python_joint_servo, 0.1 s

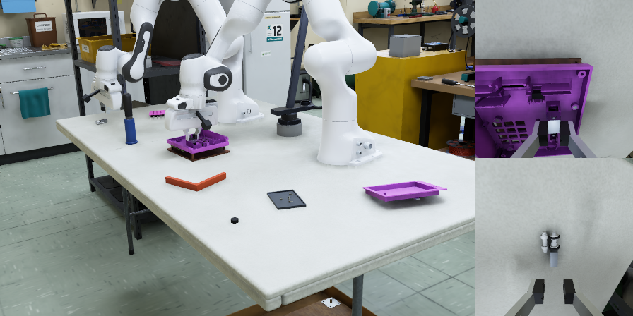R joints -45 28 10 127 -42 18 -190, 534 -666 65, 8 -22 -97, 21 -95 23, 22. L joints 91 31 -42 134 51 25 -79, 431 13 67, 6 -6 -100, 100 8 5, 13. Camera 1185 1633 555, -48 -82 -31, -86 51 -4
right.servo_j([-0.779, 0.493, 0.166, 2.224, -0.729, 0.309, -3.324])
right.gripper.move(0.022)
left.servo_j([1.592, 0.536, -0.736, 2.347, 0.888, 0.443, -1.373])
left.gripper.move(0.013)

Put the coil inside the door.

left.servo_j([1.589, 0.541, -0.735, 2.341, 0.886, 0.447, -1.371])
left.gripper.move(0.000)
